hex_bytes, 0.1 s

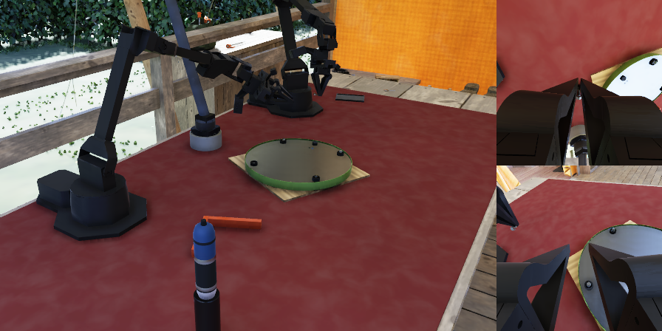R 121 427 1348, 85 52 7, 2 10 -99, 23. L 234 451 1509, -9 96 -27, 18 -25 -95, 3. Camera 589, 0 43 90, 100 0 0

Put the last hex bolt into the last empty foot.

7F67627E985B87C76BA627568D881E7D57F87A4FFF
